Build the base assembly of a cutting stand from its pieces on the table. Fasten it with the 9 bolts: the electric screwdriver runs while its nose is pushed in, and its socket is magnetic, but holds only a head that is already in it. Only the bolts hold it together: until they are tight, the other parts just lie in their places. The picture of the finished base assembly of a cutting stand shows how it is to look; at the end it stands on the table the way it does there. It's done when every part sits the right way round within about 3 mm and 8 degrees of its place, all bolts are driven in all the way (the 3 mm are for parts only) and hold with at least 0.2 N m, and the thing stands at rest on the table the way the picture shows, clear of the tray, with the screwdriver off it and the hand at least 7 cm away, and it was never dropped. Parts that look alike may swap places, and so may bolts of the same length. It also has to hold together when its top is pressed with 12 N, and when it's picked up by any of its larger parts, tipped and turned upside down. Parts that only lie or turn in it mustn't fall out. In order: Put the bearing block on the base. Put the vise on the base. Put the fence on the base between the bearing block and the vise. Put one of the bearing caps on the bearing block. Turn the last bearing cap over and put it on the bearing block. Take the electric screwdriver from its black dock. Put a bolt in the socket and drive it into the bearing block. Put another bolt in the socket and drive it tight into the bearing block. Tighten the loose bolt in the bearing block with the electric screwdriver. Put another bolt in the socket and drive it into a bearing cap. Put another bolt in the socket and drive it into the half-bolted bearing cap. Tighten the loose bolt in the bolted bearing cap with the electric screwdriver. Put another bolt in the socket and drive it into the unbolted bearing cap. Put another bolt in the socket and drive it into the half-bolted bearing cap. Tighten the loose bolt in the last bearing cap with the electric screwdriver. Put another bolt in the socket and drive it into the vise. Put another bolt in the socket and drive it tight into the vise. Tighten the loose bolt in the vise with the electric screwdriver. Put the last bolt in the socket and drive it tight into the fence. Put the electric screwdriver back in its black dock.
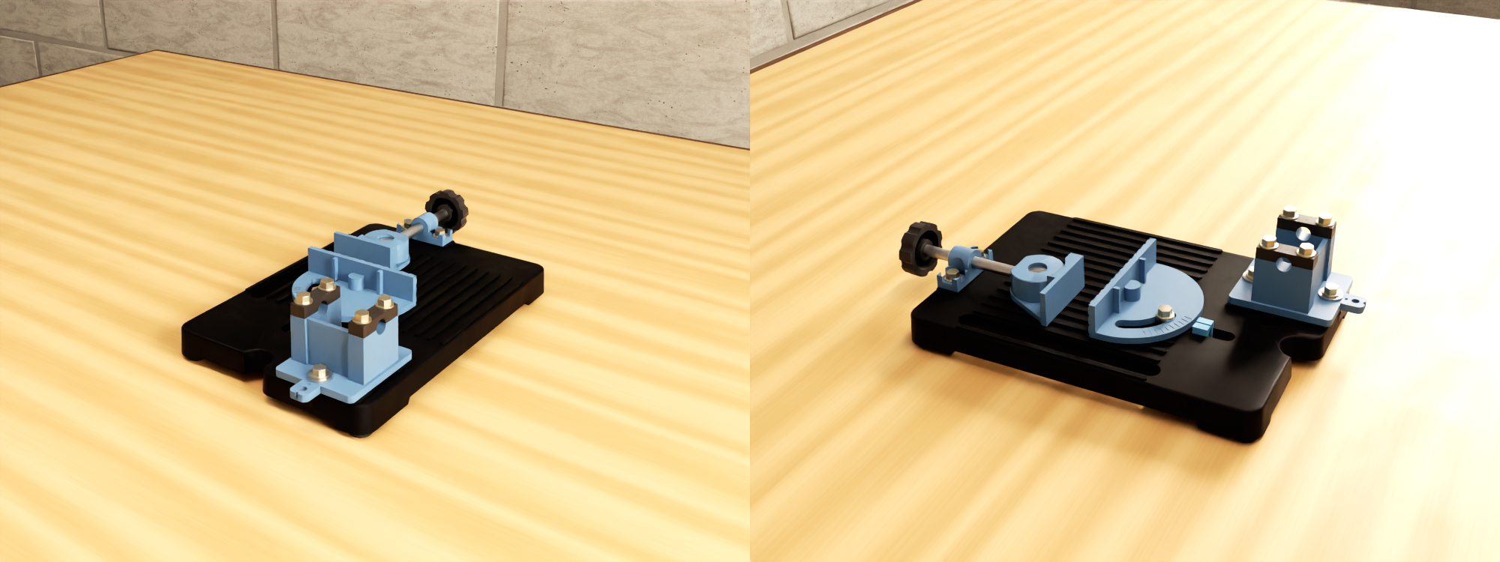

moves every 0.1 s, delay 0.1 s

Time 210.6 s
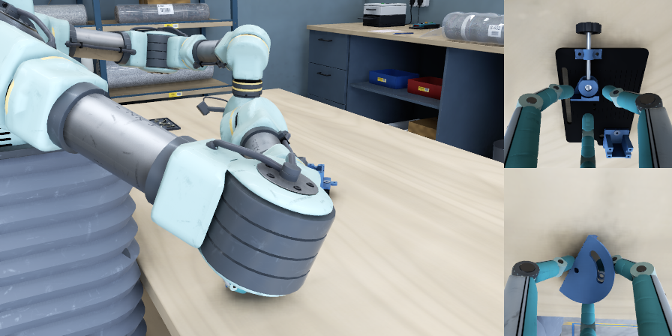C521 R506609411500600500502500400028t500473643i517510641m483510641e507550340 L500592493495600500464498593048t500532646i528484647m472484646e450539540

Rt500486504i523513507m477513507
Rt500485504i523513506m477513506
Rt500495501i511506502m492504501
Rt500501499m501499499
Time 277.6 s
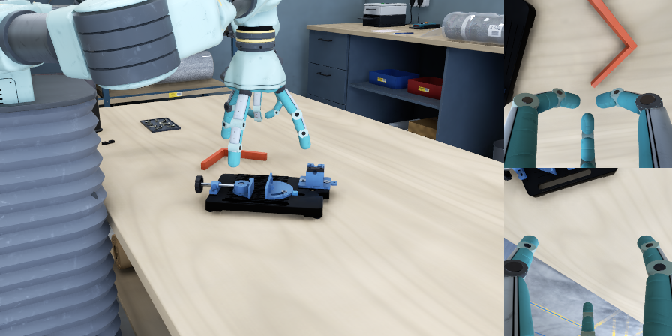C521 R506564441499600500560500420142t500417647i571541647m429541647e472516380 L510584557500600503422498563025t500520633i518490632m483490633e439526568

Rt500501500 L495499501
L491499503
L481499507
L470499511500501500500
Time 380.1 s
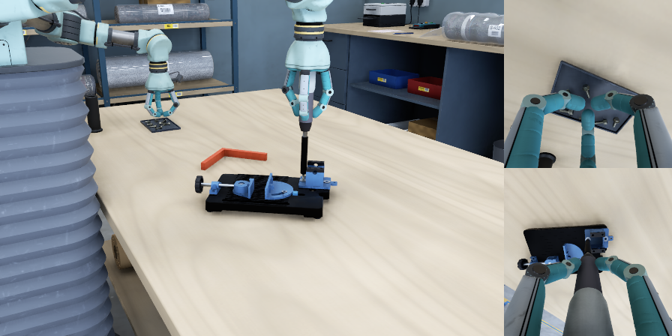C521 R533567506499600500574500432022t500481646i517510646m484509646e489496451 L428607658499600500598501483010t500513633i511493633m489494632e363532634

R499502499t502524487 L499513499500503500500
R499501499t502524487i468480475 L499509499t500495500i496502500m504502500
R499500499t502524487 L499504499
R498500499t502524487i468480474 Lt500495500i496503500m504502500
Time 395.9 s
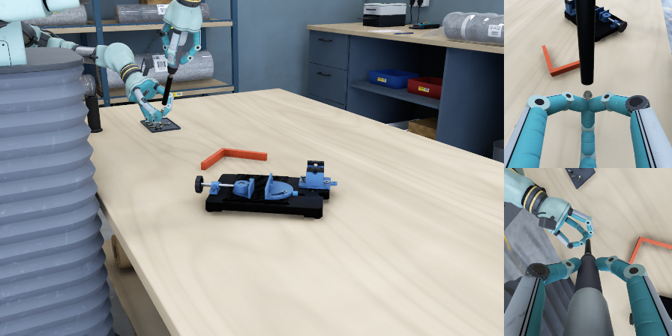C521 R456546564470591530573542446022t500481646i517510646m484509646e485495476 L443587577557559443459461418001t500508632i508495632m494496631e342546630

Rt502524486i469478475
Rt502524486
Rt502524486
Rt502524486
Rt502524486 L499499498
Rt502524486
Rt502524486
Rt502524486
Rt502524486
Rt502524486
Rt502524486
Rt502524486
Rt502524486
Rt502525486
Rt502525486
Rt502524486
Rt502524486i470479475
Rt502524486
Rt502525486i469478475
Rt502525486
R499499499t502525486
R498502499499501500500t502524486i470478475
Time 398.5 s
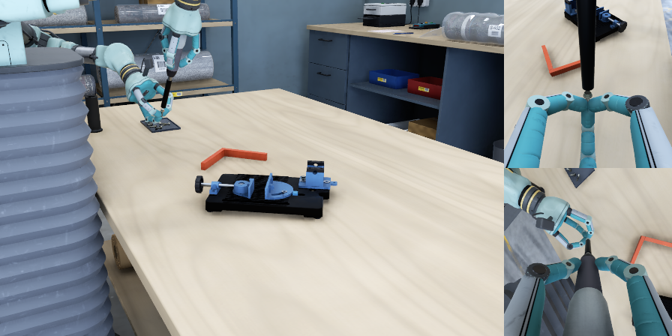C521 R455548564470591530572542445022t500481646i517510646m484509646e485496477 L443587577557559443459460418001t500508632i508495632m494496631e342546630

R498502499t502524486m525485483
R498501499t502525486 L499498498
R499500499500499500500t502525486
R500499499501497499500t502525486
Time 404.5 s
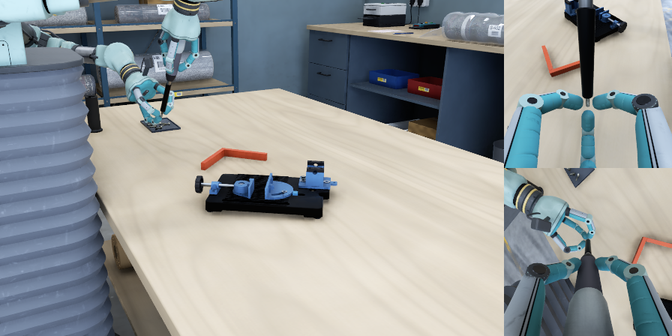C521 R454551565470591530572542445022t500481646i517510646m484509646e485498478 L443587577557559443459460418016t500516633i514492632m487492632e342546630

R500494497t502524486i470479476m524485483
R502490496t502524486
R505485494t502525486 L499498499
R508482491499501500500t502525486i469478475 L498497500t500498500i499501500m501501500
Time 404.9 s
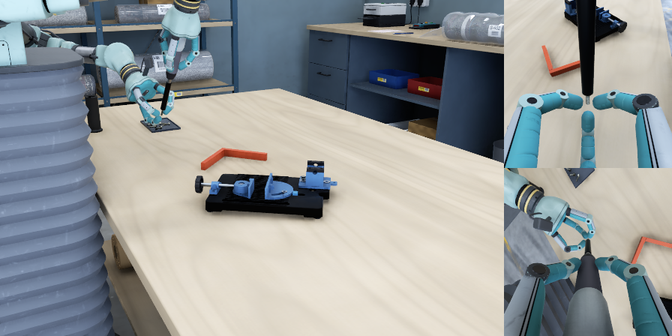C521 R455549565470591530573542445022t500481646i517510646m484509646e485497477 L443587577557559443459460418016t500516632i514492632m486492632e342546630

R514484487499501499500t502525486 L493493505t500498499i498501499m501501499
R522490483498501498500t502524486 L488487510t500496498i495503497m505503497
R532497476496501497500t502524486i470479476 L486485514499497503500t500493496i491505494m509505494
R542501469495501496500t502524486 L487487514496494507500t500493496i490506494m510505494
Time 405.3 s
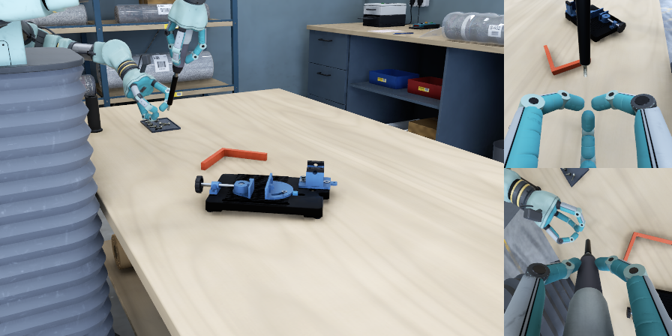C521 R461545560472592529572540444022t500481646i517510646m484509646e486494474 L441584580557559443459460418010t500513631i511493631m489494631e339543630

R549502465494501495500t502525486i469478475 L491493516491487514500i493504496m507504496
R553502464494501495500t502525486 L494497520485479522500t500504504i505497505m495497505
R554502464494501495500t502525486 L495500524481471530500t500505504
R554503463494501495500t502524486i470479476 L495501528478465535500i505497504
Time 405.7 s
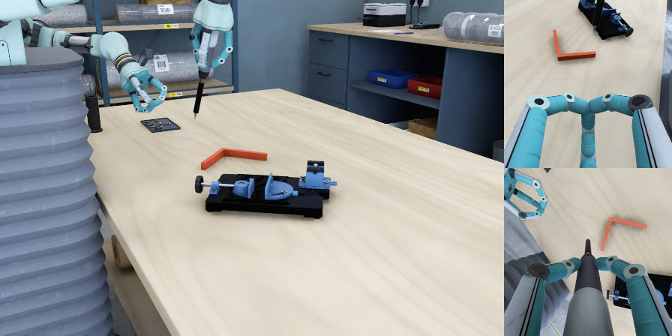C521 R479546548477595522574531440022t500481646i517510646m484509646e487491465 L437582586555563446485444419003t500510631i508496630m492496630e336539632

R553502463494501494500t502524486 L494502529477461537500
R553501462494502494500t502525486i469478475 L494502530477459537500
R553500462494502494500t502525486 L494502530478457536500
R553501462494502494500t502525486 L494502530479456536500
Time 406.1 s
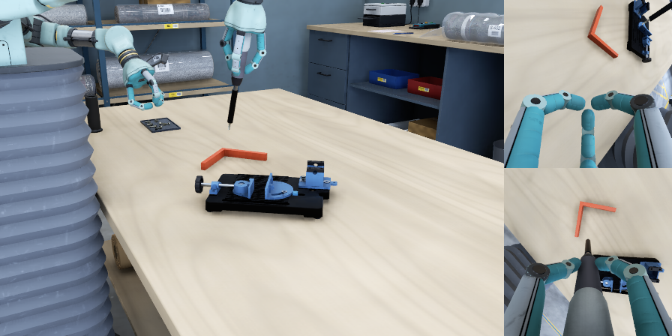C521 R499548535484598515574522437022t500481646i517510646m484509646e487488459 L435584598549573452549432446011t500514633i511494633m488493633e336535633

R553502462494501494500t502524486 L494502530480454535500
R554502463494501494500t502524486 L494502530481453533500
R554503463494501494500t502524486m524485484 L494502530483451532500
R553503463495502494500t502525486 L494502530484450531500
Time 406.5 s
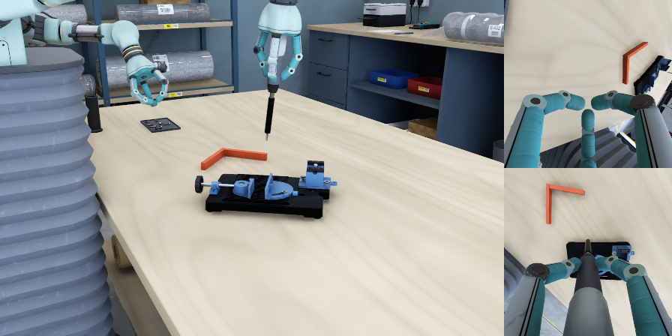C521 R519549521491599508574513434022t500481646i517510646m484509646e487487456 L433585609541581458590456504011t500514633i511493633m488493633e338533634

R551503464495502494500t502525486 L494501530485449530500
R548502465495501494500t502524486 L494501529486449529500
R540503471495501495500t502524486 L494501529488448527500
R531505477496501496500t502524486 L494502530489447526500
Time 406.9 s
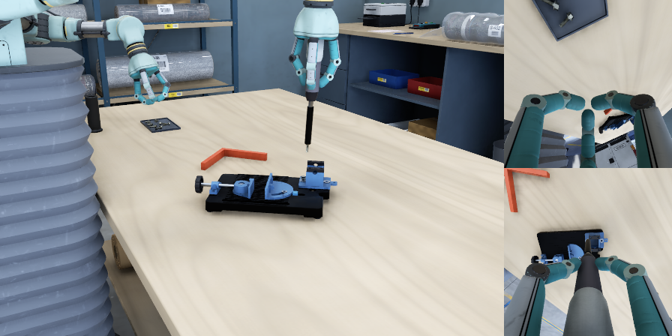C521 R538551509497600502574504433022t500481646i517510646m484509646e487488459 L431586621533588466577496564011t500514633i511493633m488493633e340532635

R518513486t502524486 L494502531490445525500
R508522492t502524486 L494502531491445524500
R501524496t502524486 L495502530493444522500
R499519498t502524486 L495502530494444521500
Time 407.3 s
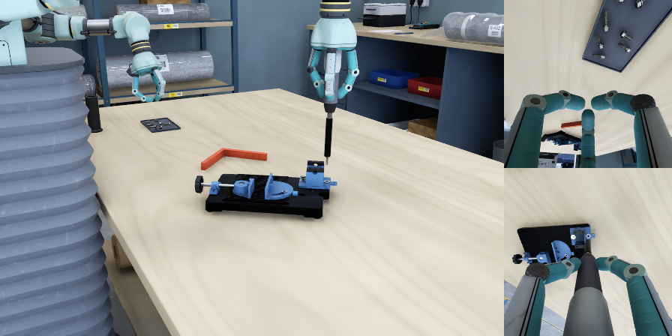C521 R545557504500600499573500432022t500481646i517510646m484509646e487493463 L429588633524594474516522596011t500514633i511493633m488493633e344531635

R498511498t502524486 L494502530495443519500
R498506499t502524486 L493502530497442518500
R498503499t502524486 L494502530498442517500
R498502499t502524486 L494501530500441516500
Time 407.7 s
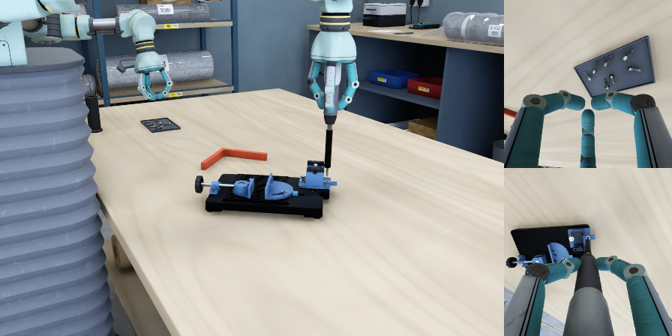C521 R545562504500600499573500432022t500481646i517510646m484509646e488496463 L427589644516597483443523579011t500514633i511493633m488493633e348531635

R498502498t502524486 L494502530501441514500
R498502498t502525486 L495502529502441513500
Rt502525486 L495502527503444511500
Rt502524486 L496502524504449509500
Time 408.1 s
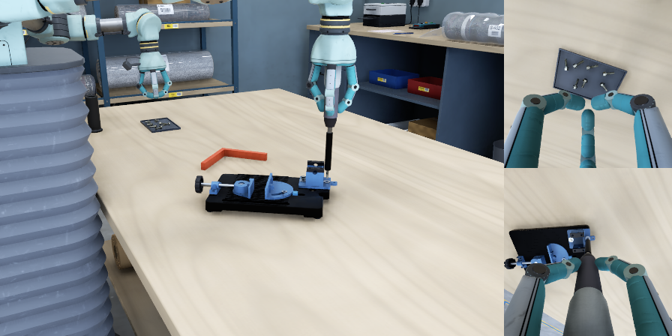C521 R545564504500600499573500432022t500481646i517510646m484509646e488497463 L425591657505600494401506511011t500514633i511493633m488493633e355532635

Rt502524486 L496507518505461506500
Rt502524486 L497515512504473504500
Rt502524486 L497525506502485502500
Rt502525486 L498532502
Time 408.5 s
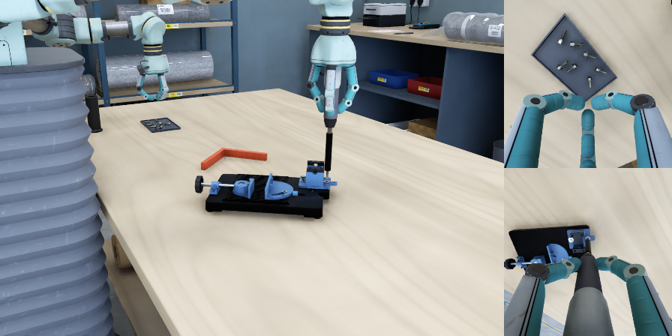C521 R545564504500600499573500432022t500481646i517510646m484509646e488497463 L424595663500600499404500473011t500514633i511493633m488493633e358534634

Rt502525486 L499529500
Rt502524486 L499520499
Rt502524486 L499509499
Rt502524486 L499502499
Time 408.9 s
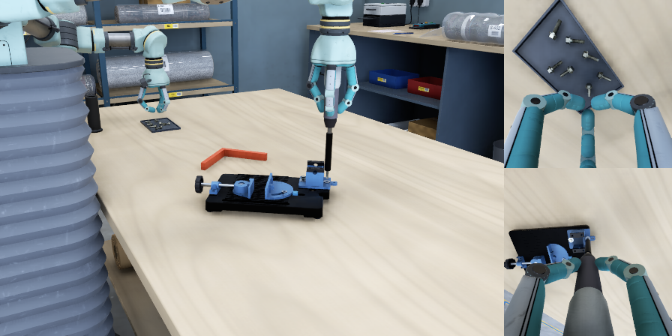C521 R545564504500600499573500432022t500481646i517510646m484509646e488497463 L423605664500600499405500470011t500514633i511493633m488493633e360539632

Rt502525486
Rt502525486
Rt502524486
Rt502524486
Rt502524486
Rt502525486
Rt502525486
Rt502524486
Rt502524486
Rt502524486
Rt502525486
Rt502525486
Rt502524486
Rt502524486
Rt502524486
Rt502525486
Rt502525486
Rt502524486
Rt502524486
Rt502524486
Rt502525486
Rt502525486
Rt502524486
R497499498t502524486
R497500498t502524486
R498501498t502525486
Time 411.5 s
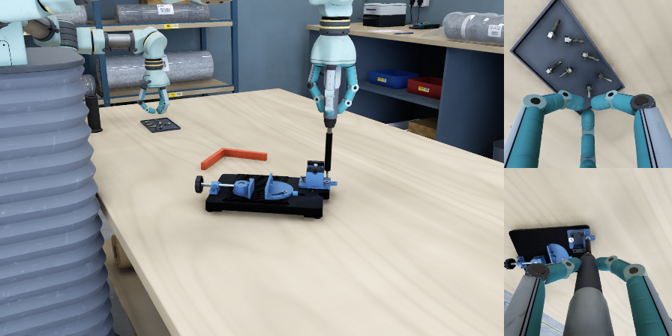C521 R545564504500600499573500432022t500481646i517510646m484509646e488497463 L423605664500600499405500470011t500514633i511493633m488493633e360539632

R498501498t502525486
R498501498t502524486
Rt502524486
R498500498t502524486
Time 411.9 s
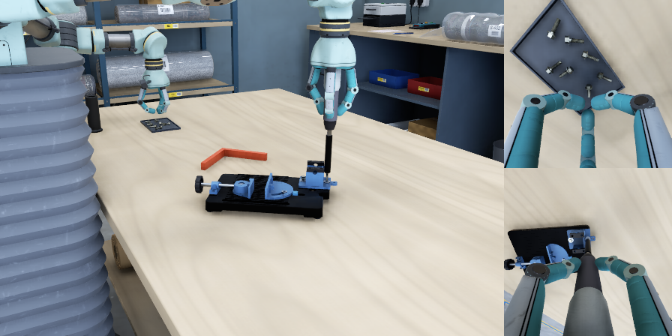C521 R545565504500600499573500432022t500481646i517510646m484509646e488498463 L423605664500600499405500470011t500514633i511493633m488493633e360539632

R498501498t502525486
Rt502525486
Rt502524486
Rt502524486i470478475
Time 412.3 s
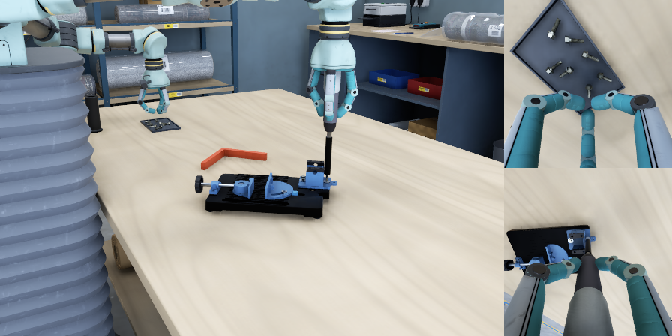C521 R545566504500600499573500432022t500481646i517510646m484509646e488499462 L423605664500600499405500470011t500514633i511493633m488493633e360539632

Rt502524486
Rt502525486
Rt502525486
Rt502524486
Rt502524486
Rt502524486
Rt502525486
Rt502525486
Rt502524486
Rt502524486
Rt502524486
Rt502525486
Rt502525486
Rt502524486
Rt502524486
Rt502524486
Rt502525486
Rt502525486
Rt502524486
Rt502524486
Rt502524486
Rt502525486
Rt502525486i469477475
Rt502524486
Rt502524486i470478475
Rt502524486
Rt502524486m524486484
Rt502525486
Rt502525486
Rt502525486
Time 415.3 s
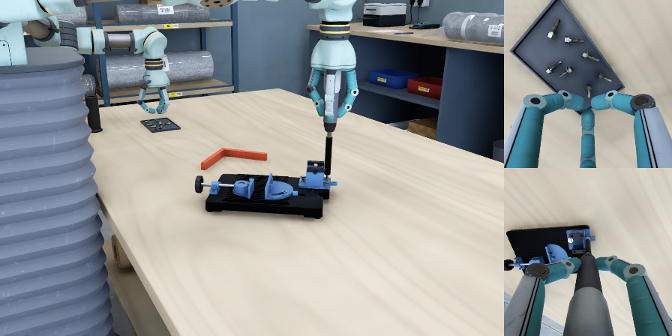C521 R545566504500600499573500432022t500481646i517510646m484509646e488499462 L423605664500600499405500470011t500514633i511493633m488493633e360539632

Rt502524486
Rt502524486
Rt502525485
Rt502525485
Rt502525486
Rt502524486
Rt502524486i470478476
Rt502524486
Rt502524486
Rt502525486i470478475
Rt502525486
Rt502524486
Rt502524486i470478476
Rt502524486
Rt502525486
Rt502525486i470478475
Rt502524486m524485484
Rt502524486
Rt502524486i470478476
Rt502524486
Rt502525486i470478475
Rt502525486
Rt502524486
Rt502524486 L499499498
R497499498t502524486 L499503499501499500500
R497500498t502525486 L499508500
R497501498t502525486 L499513500501498501500
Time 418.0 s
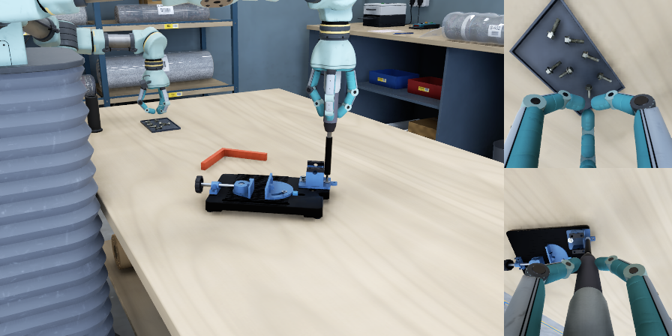C521 R545566504500600499573500432022t500481646i517509646m484509646e488499462 L423606664500600500405500470011t500514633i511493633m488493633e360540631

R498502499t502524486i470478476 L499515500
R498502499t502524486 L499514499
R498501499t502524486 L499510499t500496500i497502500m503502500
R498500499t502525486i470478475 L499505499t500494500i496502500m504502500
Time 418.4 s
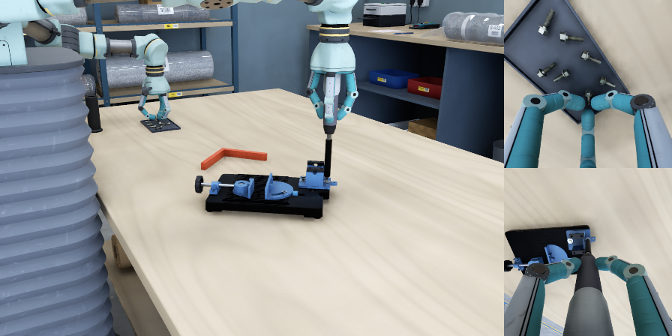C521 R545568504500600499573500432022t500481646i517509646m484509646e488499462 L423611664499600500405499468011t500514633i511493633m488493633e362542630

R498500499t502525486 Li495503500m504502500
R498501498t502524486 Lt500495500i495503500m505503500
R498501498t502524486 Lt500499498i498501498m502501498
Rt502524486 Lt500497497i496503496m505503496
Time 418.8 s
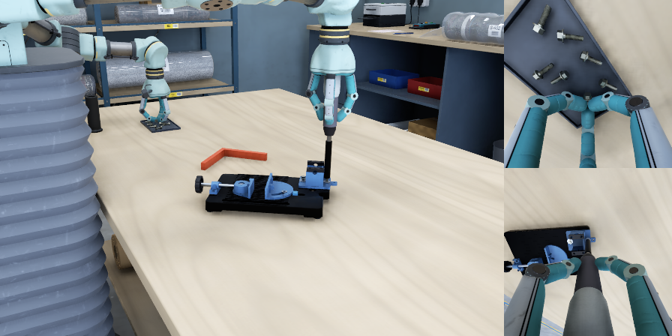C521 R545568504500600499573500432022t500481646i517509646m484509646e488500463 L423613664499600500405500468003t500509633i508495634m491495633e362543630

Rt502524486 L499500498i496503495
Rt502524486 Lt500496498i495504497
Rt502525486
Rt502525486i470478476 Lm503502498
Rt502524486
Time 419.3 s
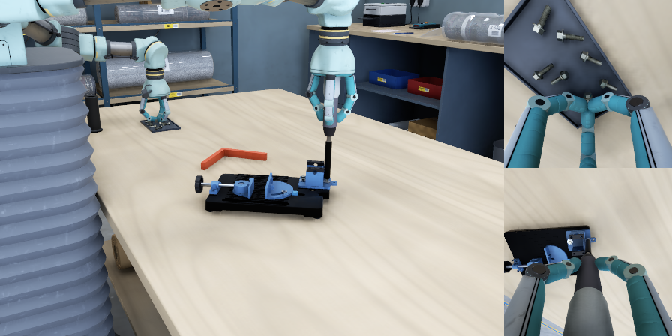C521 R545569504500600499573500432022t500481646i517509646m484509646e488500463 L423613664499600500405500468001t500508632i507495633m493496632e362543630

Rt502524486
Rt502524486 Li496504496
Rt502524486
Rt502524486
Rt502524486 Lm503502499
Rt502524486
Rt502524486
Rt502524486 Li496505496
Rt502524486
Rt502524486
Rt502524486
Rt502524486
Rt502524486
Rt502524486
R498500499t502524486 L499496499
R498502499t502524486 L499492499
R498504499t502524486 L499487499
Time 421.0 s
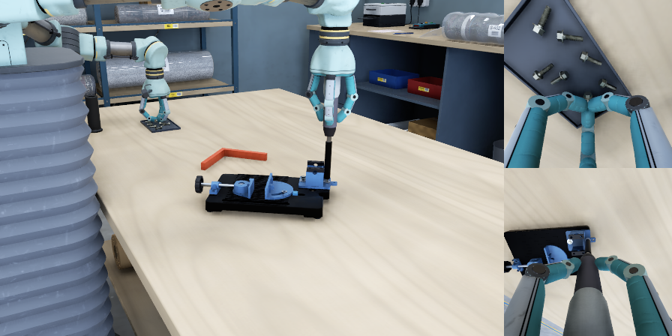C521 R545569504500600499573500432022t500481646i517509646m484509646e488500463 L423613664499600500405499468001t500508633i508495633m493496632e362543630

R498505498t502524486 L500482498
R498505498t502524486 L500473498t500496497
Rt502524486 L500462499
Rt502524486 L500455497499502499500m502501499
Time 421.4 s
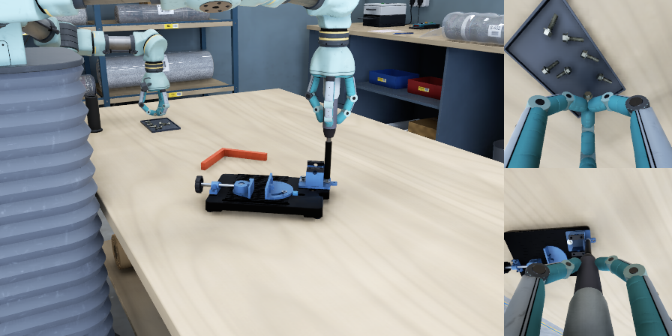C521 R545570504500600499573499432022t500481645i517509646m484509646e488501463 L423606664500600500405500468001t500508633i508495633m493496632e361540631

Rt502524486 L500454495499505499500i495505495
Rt502524486 L502463488498515498500
Rt502524486 L504473481496526496500
Rt502524486 L506485471495539492500
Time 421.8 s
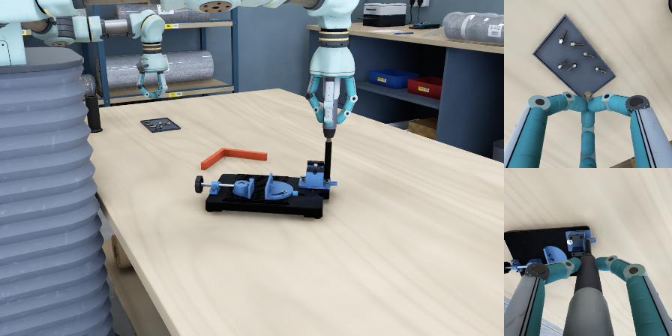C521 R545570504500600499573500432022t500481645i517509646m484509646e488501463 L424591662502600499402501479001t500508633i508495633m493496632e358533634

Rt502524486 L507492465495548489500
Rt502524486 L508497460496554486500
Rt502524486 L508497458497556485500
Rt502524486 L508497457499557483500
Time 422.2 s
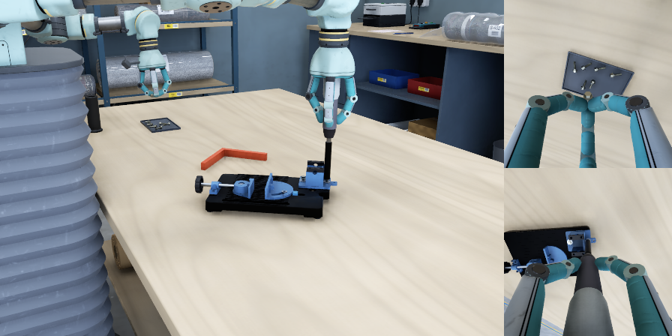C521 R545570504500600499573500432022t500481645i517509646m484509646e488501463 L427589649512599489409515538001t500508633i508495633m493496632e353532635

Rt502524486 L508497458501557481500t500495497
Rt502524486 L508498458502556479500
Rt502524486 L508498457504555477500
Rt502524486 L508498457506554476500
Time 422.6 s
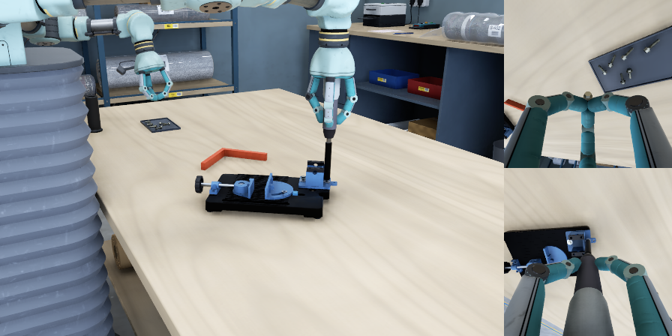C521 R545570504500600499573500432022t500481645i517509646m484509646e488501463 L431588632525594476470531590001t500508633i508495633m493496632e346533635

Rt502524486 L509498457507554474500m501501499
Rt502524486 L509498458509553473500
Rt502524486 L509498459510552471500
Rt502524486 L508498459512550469500i495506495
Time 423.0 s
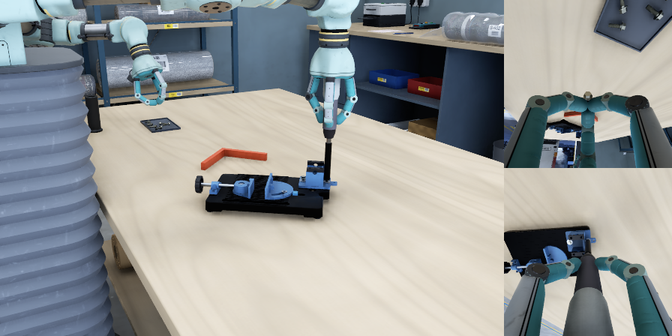C521 R545570504500600499573500432022t500481645i517509646m484509646e488501463 L434588618534588466534522591001t500508633i508495633m493496632e343535634

Rt502524486 L508498458513549468500
Rt502524486 L508498457515547467500
Rt502524486 L508499457517546465500t500496497i495505495m504502497
Rt502524486 L509499458518544463500
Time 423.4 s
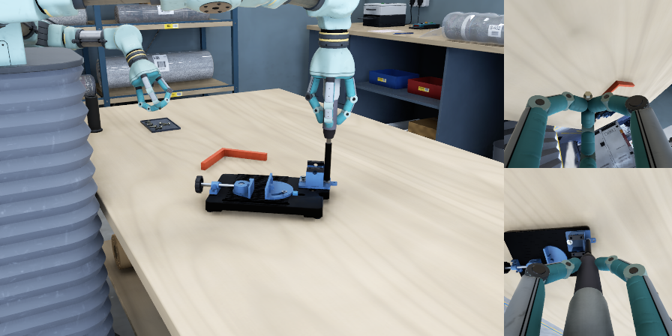C521 R545570504500600499573500432022t500481645i517509646m484509646e488501463 L437587603544578456583484554001t500508633i508495633m493496632e341538633

Rt502524486 L509499458519543462500
Rt502524486 L509498458520541462500m503502498
Rt502524486 L508498458521538461500
Rt502524486 L507499462520533464500
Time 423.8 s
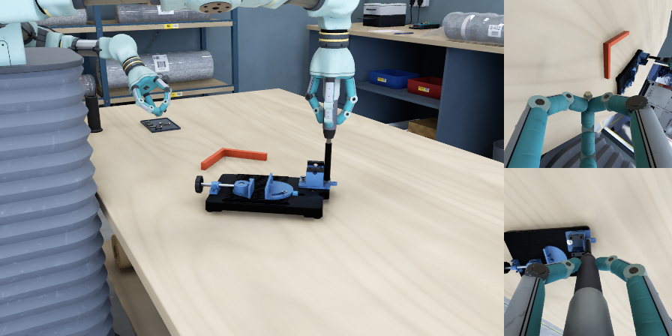C521 R545570504500600499573500432022t500481645i517509646m484509646e488501463 L441587586553565446574433492001t500508633i508495633m493496632e340544630

Rt502524486 L506499468517527469500
Rt502524486 L504499478512518479500
Rt502524487 L503499486507510487500
Rt502524486 L501499493503504494500
